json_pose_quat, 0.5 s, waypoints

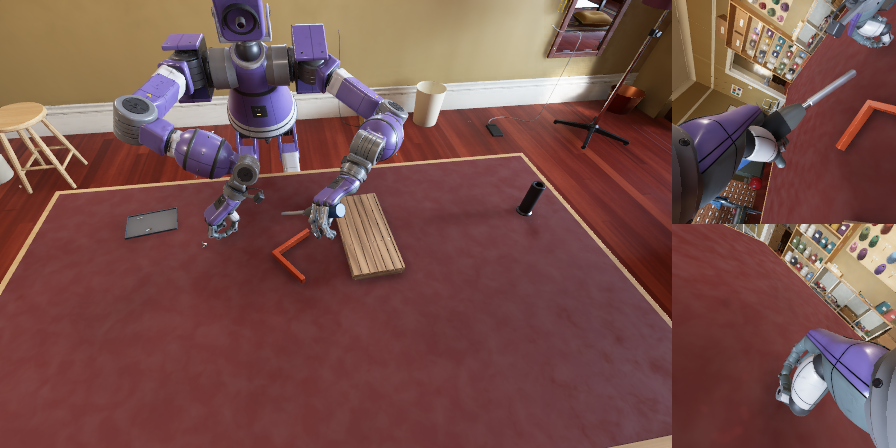R 510 -116 19, 0 0 -100, 37 -93 0, 0, tips 18 41 105, 20 54 107, 6 45 63, -10 43 56. L 670 171 169, 51 -4 -86, -37 89 -27, 0, tips 19 -67 114, 21 -74 125, 5 -43 121, -13 -61 121. Base. Camera 1219 94 789, -67 11 -73, 15 99 2
{"right": {"position": [0.510, -0.116, 0.019], "rotation": [0.001, -0.982, -0.187, 0.001], "gripper": 0.000, "thumb": [0.018, 0.041, 0.105], "index": [0.020, 0.054, 0.107], "middle": [0.006, 0.045, 0.063], "ring": [-0.010, 0.043, 0.056]}, "left": {"position": [0.670, 0.171, 0.169], "rotation": [0.252, -0.221, 0.939, -0.083], "gripper": 0.000, "thumb": [0.019, -0.067, 0.114], "index": [0.021, -0.074, 0.125], "middle": [0.005, -0.043, 0.121], "ring": [-0.013, -0.061, 0.121]}, "base": [0.000, 0.000, 0.000]}

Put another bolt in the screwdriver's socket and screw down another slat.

{"right": {"position": [0.540, -0.121, 0.038], "rotation": [0.048, -0.966, -0.245, -0.069], "thumb": [0.018, 0.046, 0.103], "index": [0.020, 0.049, 0.105]}, "left": {"position": [0.669, 0.170, 0.169], "rotation": [0.250, -0.221, 0.939, -0.083], "thumb": [0.021, -0.093, 0.093], "index": [0.022, -0.065, 0.124], "middle": [0.005, -0.036, 0.117]}}
